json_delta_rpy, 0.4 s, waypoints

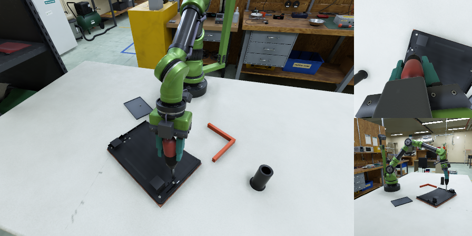R 426 -337 157, 19 -16 -97, -71 -71 -2, 41. Camera 678 -441 542, -65 33 -69, 47 88 -2

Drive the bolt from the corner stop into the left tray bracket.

{"arm": {"position": {"x": -0.9, "y": -0.1, "z": 2.0}, "rotation": {"roll": 0.1, "pitch": 0.4, "yaw": -0.1}, "grip": 0.33}}
